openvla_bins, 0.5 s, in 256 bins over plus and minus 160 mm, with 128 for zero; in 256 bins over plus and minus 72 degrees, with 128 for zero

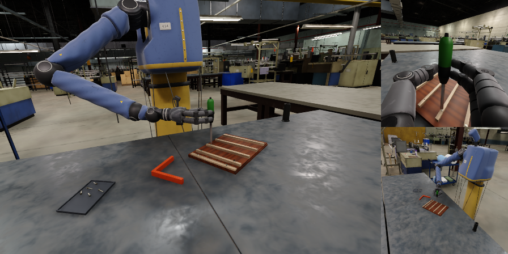R 81 -56 798, 98 1 -21, -20 33 -92, 23, tips 0 -23 176, 15 22 178, -15 22 178. Base. Camera 374, -6 -95 -31

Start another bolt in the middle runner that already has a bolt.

119 110 113 129 128 129 13 128 128 128 128 128 128 128 128 128 128 128 128
